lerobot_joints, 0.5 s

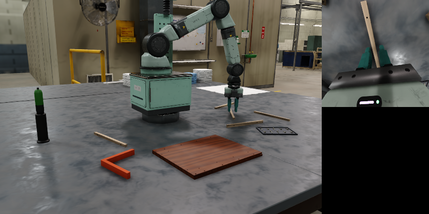R joints -76 55 -3 110 9 14 105, 120 393 30, 0 0 -100, 62 78 0, 25. Camera 1164 -663 371, -85 48 -22, 50 87 0
{"j1.pos": -76.4, "j2.pos": 55.4, "j3.pos": -2.6, "j4.pos": 110.1, "j5.pos": 8.9, "j6.pos": 14.3, "j7.pos": 104.6, "grip.pos": 27}

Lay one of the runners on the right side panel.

{"j1.pos": -76.1, "j2.pos": 57.4, "j3.pos": -2.3, "j4.pos": 109.8, "j5.pos": 9.1, "j6.pos": 12.7, "j7.pos": 104.3, "grip.pos": 27}
